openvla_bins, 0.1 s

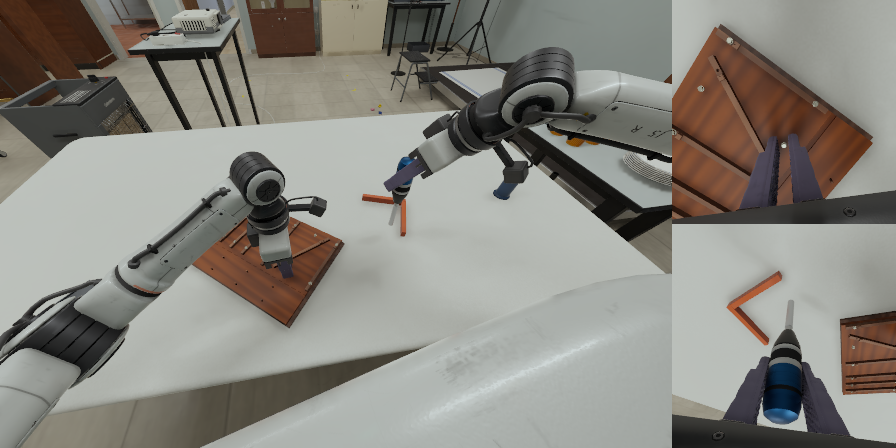R 135 -95 489, -34 21 92, -78 48 -40, 37. L -114 103 518, -1 65 76, 25 73 -63, 13. Base. Head -20 50. Camera 495, 0 -64 -77

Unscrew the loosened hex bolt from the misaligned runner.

128 128 128 128 128 128 55 128 128 128 128 128 128 26 128 128 128 128 128
